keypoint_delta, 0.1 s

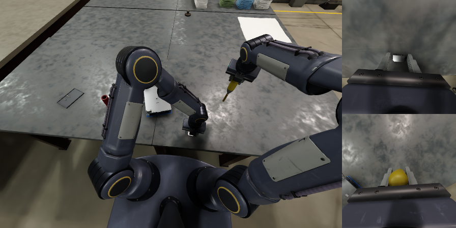R 307 435 445, 21 91 36, 86 0 -51, 34. L 115 677 274, 0 100 -1, 98 0 -22, 46. Base. Camera 691, 0 86 51, 100 0 0

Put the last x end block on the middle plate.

R500499500529500482471500517 L499501501476499505527500494
